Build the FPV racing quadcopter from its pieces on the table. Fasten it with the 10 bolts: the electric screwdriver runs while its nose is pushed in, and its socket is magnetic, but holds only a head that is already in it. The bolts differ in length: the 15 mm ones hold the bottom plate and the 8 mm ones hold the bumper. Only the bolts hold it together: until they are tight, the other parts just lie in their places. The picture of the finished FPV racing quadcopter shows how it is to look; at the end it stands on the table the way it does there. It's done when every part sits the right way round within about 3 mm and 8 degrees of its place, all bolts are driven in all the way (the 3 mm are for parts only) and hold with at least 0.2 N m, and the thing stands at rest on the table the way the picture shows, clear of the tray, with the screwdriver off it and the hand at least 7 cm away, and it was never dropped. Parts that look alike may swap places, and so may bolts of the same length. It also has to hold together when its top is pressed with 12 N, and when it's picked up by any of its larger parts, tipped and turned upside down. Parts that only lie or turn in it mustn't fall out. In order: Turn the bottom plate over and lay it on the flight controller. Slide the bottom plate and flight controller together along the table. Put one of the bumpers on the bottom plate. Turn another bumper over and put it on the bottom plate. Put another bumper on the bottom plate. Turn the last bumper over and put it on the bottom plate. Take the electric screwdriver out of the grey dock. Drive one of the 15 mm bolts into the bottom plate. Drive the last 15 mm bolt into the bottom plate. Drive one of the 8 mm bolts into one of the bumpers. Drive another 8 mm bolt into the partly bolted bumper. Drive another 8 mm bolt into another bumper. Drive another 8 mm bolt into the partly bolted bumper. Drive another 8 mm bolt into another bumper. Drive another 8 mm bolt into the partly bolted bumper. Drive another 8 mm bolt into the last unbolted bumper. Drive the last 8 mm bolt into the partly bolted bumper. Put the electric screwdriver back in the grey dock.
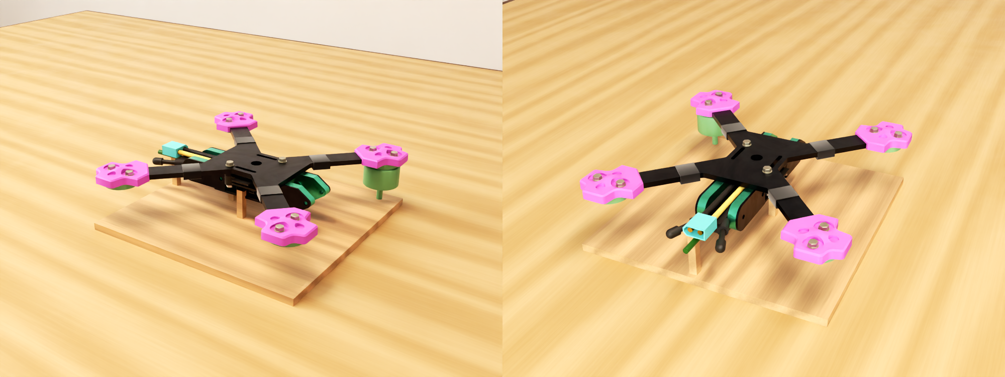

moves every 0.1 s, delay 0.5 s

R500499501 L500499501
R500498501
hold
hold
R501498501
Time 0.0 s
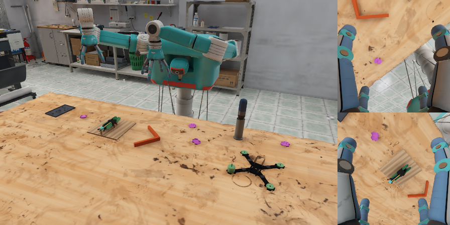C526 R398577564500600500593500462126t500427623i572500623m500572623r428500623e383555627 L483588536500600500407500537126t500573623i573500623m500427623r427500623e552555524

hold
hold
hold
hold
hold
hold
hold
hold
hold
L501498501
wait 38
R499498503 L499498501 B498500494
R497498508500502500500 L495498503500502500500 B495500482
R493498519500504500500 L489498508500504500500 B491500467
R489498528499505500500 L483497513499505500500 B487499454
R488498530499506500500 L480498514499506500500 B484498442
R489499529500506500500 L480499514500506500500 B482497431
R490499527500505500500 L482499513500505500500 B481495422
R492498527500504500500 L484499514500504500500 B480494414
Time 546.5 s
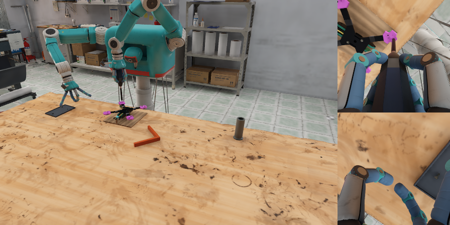C526 R359647584529593477439536571007t500490611i596500609m500511612r408500612e310562650 L427613586501600500413501550027t500520622i520500622m500480622r480500622e475505581

R486501503509534501500e501497497 Li464499474r535499475
R487501503508534501500 Li465499474r535499475
R487501503507535501500 Li465499474r535499475
R488501503507535501500 Li464499474r535499475
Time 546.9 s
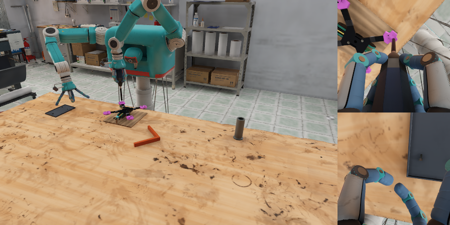C526 R352649585520596482488521597007t500490611i596500609m500511612r408500612e311560649 L427613586501600500413501550027t500520622i520500622m500480622r480500622e475505581

R488501504506535502500 Li464499474r535499475
R488501504505535503500e501498497 Li464499474r535499475
R487501503504535503500 Li465499474r535499475
R487500503503535503500 L501497501i465499474r535499475
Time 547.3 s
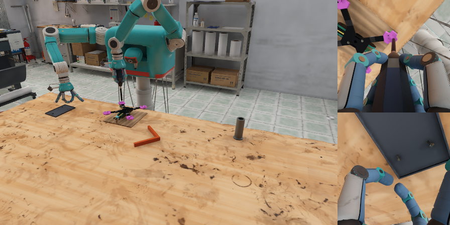C526 R347650586511598486532510594007t500490611i596500609m500511612r408500612e311560649 L427613586501600500413501550027t500520622i520500622m500480622r480500622e475505581

R487501503502535503500 Li464499474r535499475
R487502504501535504500 Li464499474r535499475
R488502503501533504500 Li464499474r535499475
R489500502500530504500e502500496 Li465499474r535499475
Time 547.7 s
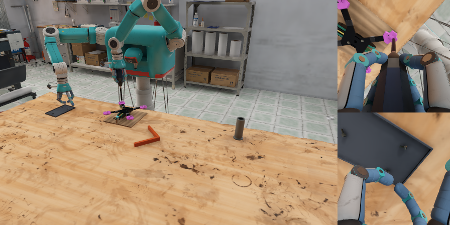C526 R340651588501600491579505561007t500490611i596500609m500511612r408500612e311560648 L427613586501600500413501550027t500520622i520500622m500480622r480500622e475505581

R491499502500523503500 Li465499474r535499475
R494499501500515502500 Li464499474r535499475
R499501502500507501500 Li464499474r535499475
R500498500 Li464499474r535499475
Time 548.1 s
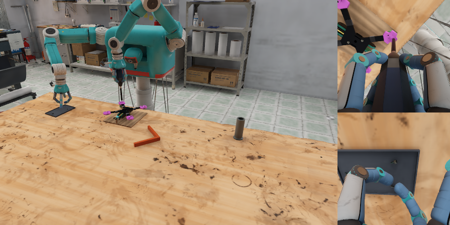C526 R335652589493600495598508520007t500490611i596500609m500511612r408500612e311561647 L428613586501600500413501550027t500520622i520500622m500480622r480500622e475505581

R500497501 Li465499474r535499475
Li465499474r535499475
Li464499474r535499475
Li464499474r535499475
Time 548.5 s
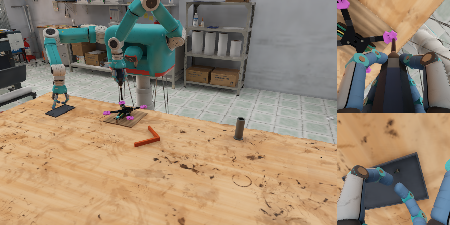C526 R331653589488599498599512491007t500490611i596500609m500511612r408500612e312561646 L427613586501600500413501550027t500520622i520500622m500480622r480500622e474504581

Li464499474r535499475
Li465499474r535499475
Li465499474r535499475
Li464499474r535499475
Li464499474r535499475
Li464499474r535499475
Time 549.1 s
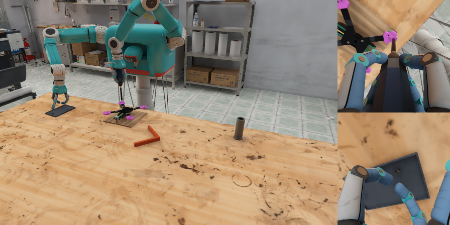C526 R331653589488599498599512490007t500490611i596500609m500511612r408500612e312561646 L428613586501600500413501550027t500520622i520500622m500480622r480500622e474504581

Li465499474r535499475
Li465499474r535499475
Li464499474r535499475
Li464499474r535499475
Li464499474r535499475
Li465499474r535499475
Li465499474r535499475
Li465499474r535499475
Li464499474r535499475
Li464499474r535499475
Li465499474r535499475
Li465499474r535499475
R500500501 L502500501i465499474r535499475
R500504501500499500500 L504503501i464499474r535499475
R501509501500498500500 L504503501i464499474r535499475
R501512501500497500500 Li465499474r535499475
R500511501 Li465499474r535499475
R500509501500498500500 Li464499474r535499475
R500506501 Li464499474r535499475
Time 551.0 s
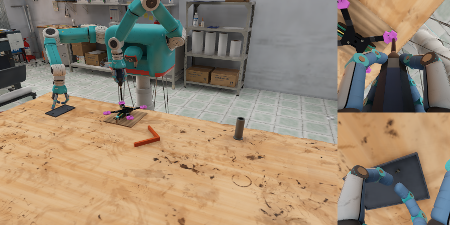C526 R331653589488599498599512490007t500490611i596500609m500511612r408500612e312561646 L428614586500600500413501550027t500520622i520500622m500480622r480500622e474504581

R501503501 Li464499474r535499475
Li464499474r535499475
R500500501 Li464499474r535499475
Li464499474r535499475
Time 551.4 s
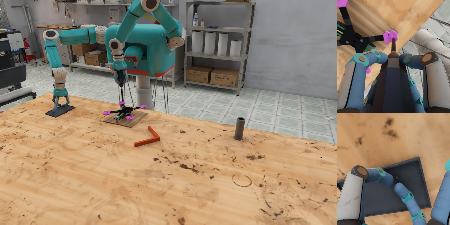C526 R331659590488599497599512494007t500490611i596500609m500511612r408500612e312565645 L429615586500600500413501550027t500520622i520500622m500480622r480500622e473505581

Li464499474r535499475
Li464499474r535499475
Rm500502502 Li464499474r535499475
R500500501 L500498501i464499474r535499475
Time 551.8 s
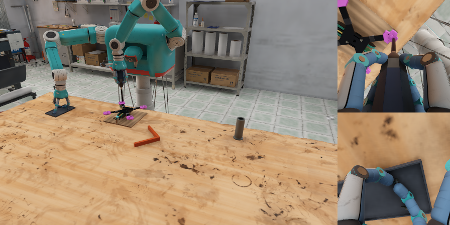C526 R332660590488599497599512495006t500490611i596500609m500509610r408500612e313566645 L429615586500600500413500550027t500520622i520500622m500480622r480500622e473505581

R500501501 L499500501501500499500i464499474r535499475
Rt500505500m500497501 L499502500i464499474r535499475
L500502500i464499474r535499475
R499501501t500505500m500497502 L501503501i464499474r535499475
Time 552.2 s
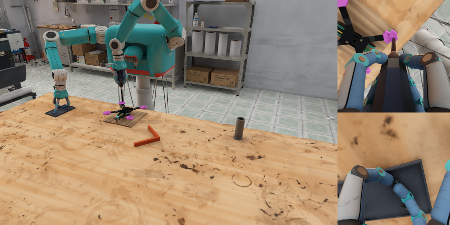C526 R332660590488599497599512495006t500490611i596500609m500509610r408500612e313566645 L429615586500600500413500550027t500520622i520500622m500480622r480500622e473505581

Rt500504500m500497501 L501504501i465499474r535499475
Rt500501499m500499500 L501504501i464499474r535499475
Rt500501498i496500503m500498498r498500498 L501505500i464499474r535499475
Ri495500504r499500500 L501505500i464499474r535499475
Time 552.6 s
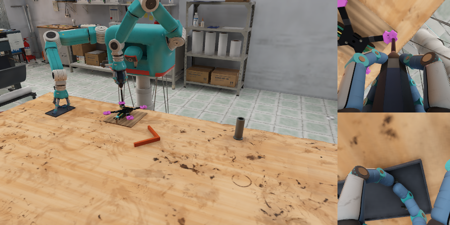C526 R332661589488599497599512495002t500492611i596500609m500507610r408500612e313566645 L428616586501600500413501550027t500520622i520500622m500480622r480500622e473505581

Ri495500504 Li465499474r535499475
Ri496500503r501500500 Li465499474r535499475
Ri496500503m500499500r501500501 L501504501i465499474r535499475
Ri495500503r504500503 Li465499474r535499475
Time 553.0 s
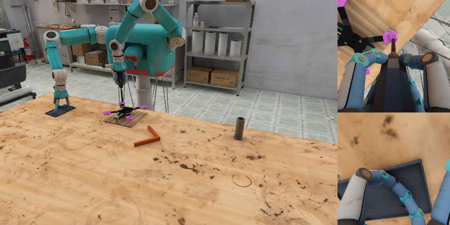C526 R332660589488599497599512495000t500494611i595500609m500506610r408500612e313566645 L428617586501600500413501550027t500520621i520500622m500480622r480500622e472506581

Ri496500503r504500503 L501504501i465499474r535499475
R500499501t500503498m500496498r502500501 Lt500476485i465499474r535499475
R500497501t500506496m500492494r503500502 Li465499474r535499475
R500494500t500509493i495500504m500488490r505500503 Li465499474r535498475
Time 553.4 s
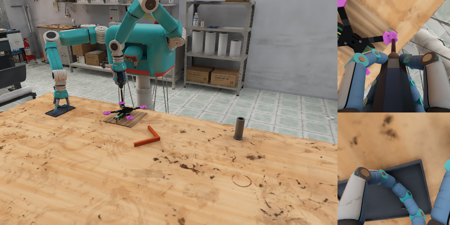C526 R332661589488599497599512495000t500494610i593500611m500506609r409500613e313566645 L428617586501600500413501550027t500520621i520500621m500480622r480500622e472506580

R500489500i495500504r506500504 Li465499474r535498475
R500487500t500508494i494500504m500487490r506500504 Li465499474r535498475
R500488500i494500504r506500503 Li465499474r535498475
R500492500i494500503r506500503 Li465498474r535498475
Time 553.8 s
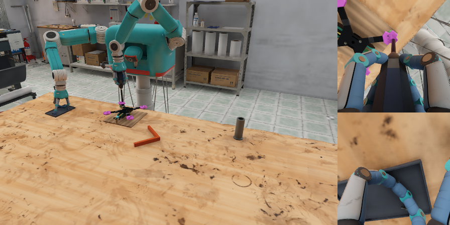C526 R332660590488599497599512495000t500494610i592500612m500506610r411500614e313566645 L428617586501600500413501550027t500520621i520500621m500480622r480500622e472506580

R500495500i494500503m500487489r505500503 Li465498474r535498475
Ri494500503r505500502 Li465498474r535498475
Ri495500503 Li465498474r535498475
Li465498474r535498475
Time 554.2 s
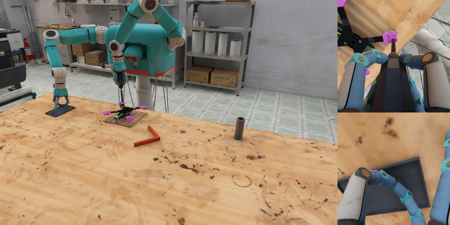C526 R332657590488599497599512495000t500495610i586500616m500506610r417500618e312564646 L428617586501600500413501550027t500520621i520500621m500480622r480500622e472506580

Ri497500502 Li465498474r535498475
Li465498474r535498475
Li465498474r535498475
Li465498474r535498475
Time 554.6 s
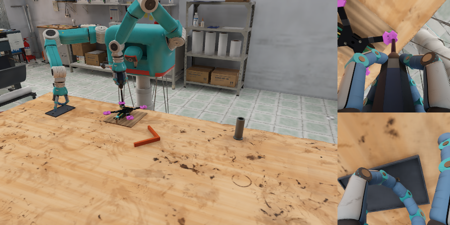C526 R331656589488599497599512495000t500495610i579500620m500506610r424500621e312563646 L428617586501600500413501550027t500520621i520500621m500480622r480500622e472506580

Li465498474r535498475
Rm500487488 Li465498474r535498475
Li465498474r535498475
Li465498474r535498475
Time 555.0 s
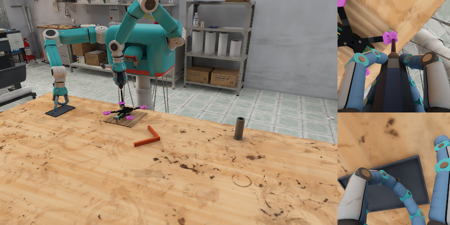C526 R331656589488599497599512495000t500495610i576500622m500506610r425500622e312563646 L428617586501600500413501550027t500520621i520500621m500480622r480500622e472506580

Li465498474r535498475
Li465498474r535498475
Li465498474r535498475
Li465498474r535498475
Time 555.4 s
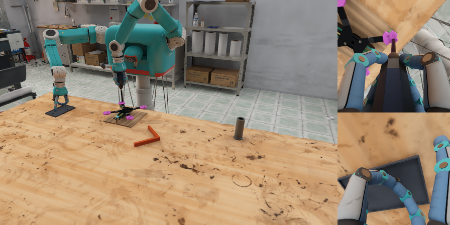C526 R331656590488599497599512495000t500495610i576500622m500506610r425500622e312563646 L428617586501600500413501549027t500520621i520500621m500480622r480500622e472506580

Li465498474r535498475
Li465498474r535498475
Rt500508494 Li465498474r535498475
Li465498474r535498475
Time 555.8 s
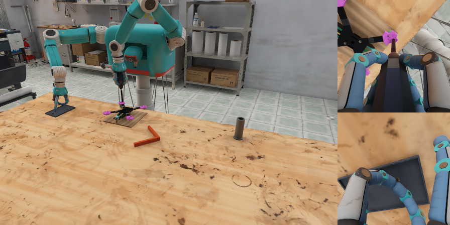C526 R331656590488599497599512495000t500495610i576500622m500506610r425500622e312563646 L428617586501600500413501550027t500520621i520500621m500480622r480500622e472506580

Li465498474r535498474
Rm500486488 Li465498474r535498474
Li465498474r535498474
Li465498474r535498475
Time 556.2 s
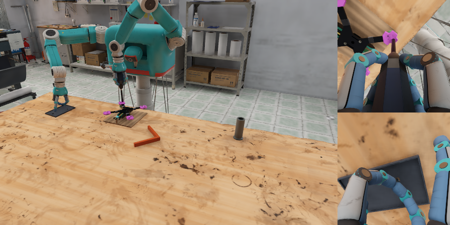C526 R331656590488599497599512495000t500495610i576500622m500506610r425500622e312563646 L428617586501600500413501550027t500520621i520500621m500480622r480500622e472506580

Rm500486487 Li465498474r535498474
Li465498474m500536473r535498474
Li465498474r535498474
Li465498474r535498474
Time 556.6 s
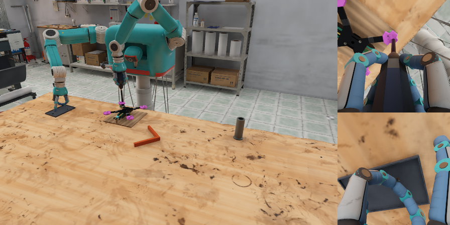C526 R331656590488599497599512495000t500495611i576500622m500506610r425500622e312563646 L428617586501600500413501550027t500520621i520500621m500480622r480500622e472506580

Li465498474r535498475
Li465498474r535498474
Li465498474r535498474
Li465498474r535498474
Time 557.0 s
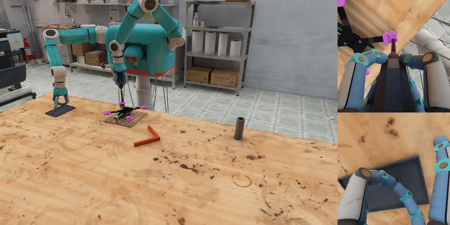C526 R331656590488599497599512495000t500495611i576500622m500506610r425500622e312563646 L428617586501600500413501550027t500520621i520500621m500480622r480500622e472506580

Li465498474r535498474
R501496501500499500500 L502501501500500500500i465498474r535498474
R502490500500496500500 L503498500501500501500i465498474r535498474
R504483500500491499500t500507495 L506496499502500504500i465498474r535498474
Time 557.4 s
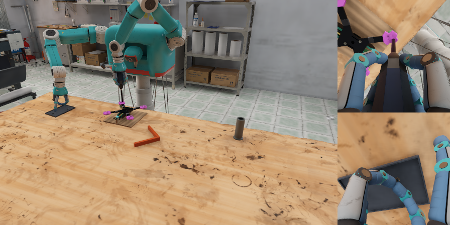C526 R331656590488599497599512495000t500495611i576500622m500506610r425500622e312563646 L428617586501600500413501550027t500520621i520500621m500480622r480500622e472506580

R507476499500483498500 L510498497503500508500i465498474r535498474
R510474499500475497500 L514500496504500511500i465498474r535498474
R511478499500469496500e499486506 L517501495506500513500i465498474r535498474
R512483498499466496500 L517502494506500514500i465498474r535498474
R513487497498466496500 L516503494506500513500i465498474r535498474
R513490497497466496500 L513502496505500511500i465498474r535498474
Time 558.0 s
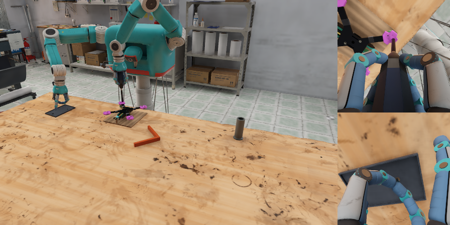C526 R332652589489599497599511501000t500495611i576500622m500506610r425500622e312561647 L429616586498600501413498550027t500520622i520500621m500480622r480500622e474505580

R513493498496465497500 L509500497503500508500i465498474r535498474
R513494499495465498500 L505498499502500504500i465498474r535498474
R513494499495466498500e500497501 L503495500i465498474r535498474
R514494498494466498500m500486486 L502492501i465498474r535498474
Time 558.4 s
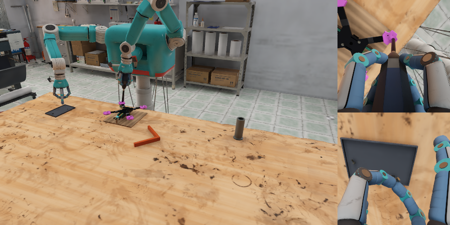C526 R338643588497600492587506549000t500495611i576500622m500506610r425500622e311555650 L436617583477597510416476548027t500520622i520500622m500480622r480500622e488504572

R515496497493466499500 L501491501i465498474r535498474
R514498498492466500500 L500491500500501501500i465498474r535498474
R514497497491466500500 L499491499i465498474r535498474
R513497497491466500500 L497490497501502501500i465498474r535498474
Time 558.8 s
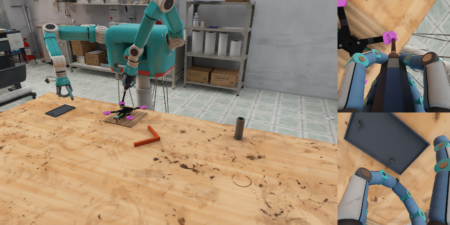C526 R343640587507599488552507585000t500495611i576500622m500506610r425500622e310555651 L439618582468594514419465547027t500520622i520500622m500480622r480500622e493505569

R513498498490466500500 L492490494501504502500i465498474r535498474
R514498498489467501500e500502500 L489493490502506503500i465498474r535498474
R514498498489467501500 L487495487502507504500i465498474r535498474e518525478
R513499498488467501500e500503499 L486495485502507504500i465498474r535498474
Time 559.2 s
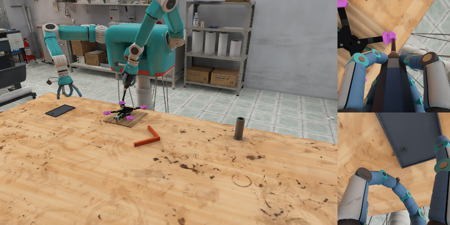C526 R350639585516597483504516599000t500495611i576500622m500506610r425500622e310556652 L439615582468594514419465548027t500520622i520500622m500480622r480500622e497505568

R513500499487468502500 L486495486503508504500i465498474r535498474
R513497498486468502500 L484493486503508505500i465498474r535498474
R514500499486468502500 L485496487502508505500i465498474r535498474
R513499498485468503500 L484496486502508505500i465498474r535498474
